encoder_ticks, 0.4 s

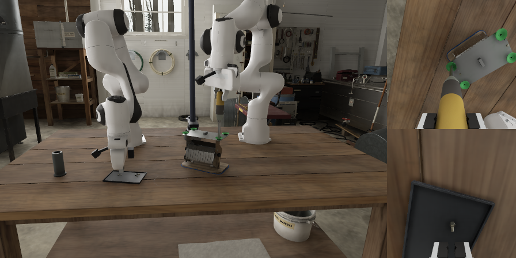R joints -26 22 23 148 -36 14 -63, 478 -331 36, 0 0 -100, -100 -5 0, 7. L joints 16 -7 19 128 3 58 -35, 473 64 321, -1 -1 -100, -93 -37 1, 32. Camera 1491 -138 473, -96 9 -27, 9 100 1
1754,2294,2304,3737,1641,2206,1329,7,2229,1973,2265,3500,2085,2712,1651,32

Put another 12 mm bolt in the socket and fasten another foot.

1789,2324,2260,3725,1604,2184,1364,9,2229,1976,2267,3507,2078,2701,1656,1
